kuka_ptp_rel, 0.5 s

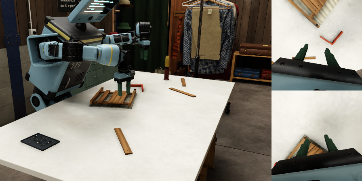R joints 126 31 -102 103 -85 80 89, 492 -119 884, -1 2 -100, -31 -95 -1, 51. L joints 122 60 -72 117 101 -108 104, 434 289 1018, 0 0 -100, -71 71 0, 57. Torso joints 378. Base. Camera 1149 -1393 1328, -40 87 -29, 91 42 2

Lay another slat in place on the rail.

R: PTP_REL {A1 -3.54, A2 7.60, A3 0.68, A4 -5.66, A5 -2.10, A6 0.92, A7 -49.96}
L: PTP_REL {A1 -1.80, A2 0.28, A3 -0.93, A4 0.34, A5 -1.23, A6 1.34, A7 -0.35}
SET_torso({t1 11.0})
